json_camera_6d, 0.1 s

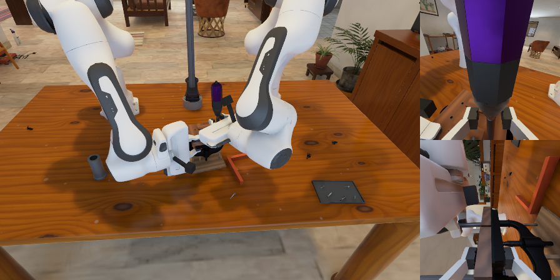R -45 14 836, 89 -28 37, -1 77 63, 34. L 26 -69 828, -55 -42 72, 82 -41 39, 30. Camera 669, 1 -78 -63
{"right": {"position": [-0.045, 0.014, 0.836], "rotation": [0.463, 0.565, -0.683, -0.015, 0.775, 0.632], "gripper": 0.034}, "left": {"position": [0.026, -0.069, 0.828], "rotation": [-0.134, -0.809, -0.573, 0.823, -0.413, 0.391], "gripper": 0.030}}

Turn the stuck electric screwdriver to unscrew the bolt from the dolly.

{"right": {"position": [-0.045, 0.013, 0.835], "rotation": [0.463, 0.563, -0.684, -0.014, 0.777, 0.630], "gripper": 0.000}, "left": {"position": [0.024, -0.069, 0.827], "rotation": [-0.125, -0.813, -0.568, 0.889, -0.346, 0.300], "gripper": 0.030}}
